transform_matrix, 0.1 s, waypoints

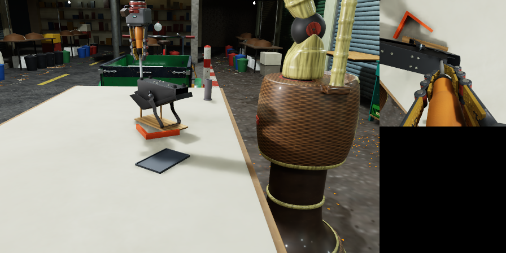R 694 17 272, -1 -2 -100, 91 -42 0, 25. Base. Camera 454 1289 400, 3 -95 -31, -100 -3 1
matrix: 0.420 0.907 -0.014 0.694 0.907 -0.420 -0.019 0.017 -0.023 -0.005 -1.000 0.272; gripper: 0.025
base: 0.000 0.000 0.000

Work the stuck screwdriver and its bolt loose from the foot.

matrix: 0.420 0.908 -0.009 0.694 0.907 -0.420 -0.021 0.018 -0.023 0.000 -1.000 0.272; gripper: 0.006
